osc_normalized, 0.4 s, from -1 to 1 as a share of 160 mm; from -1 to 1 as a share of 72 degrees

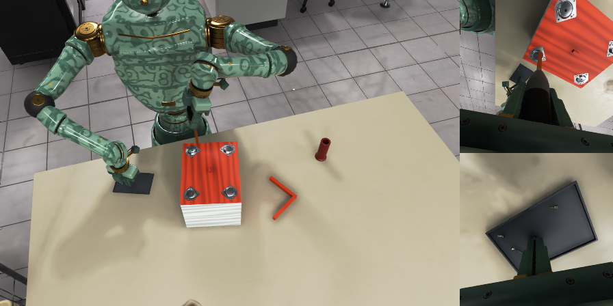R 465 -167 15, 0 0 -100, 41 91 0, 2. L 458 122 364, 7 -29 -95, 97 25 0, 36. Base. Camera 1204 206 1219, -58 3 -82, 7 100 -2

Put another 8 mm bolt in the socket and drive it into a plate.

[0.000, 0.000, 0.000, 0.000, 0.000, 0.000, 0.94, 0.000, 0.000, 0.000, 0.000, 0.000, 0.000, 0.52, 0.000, 0.000, 0.000]
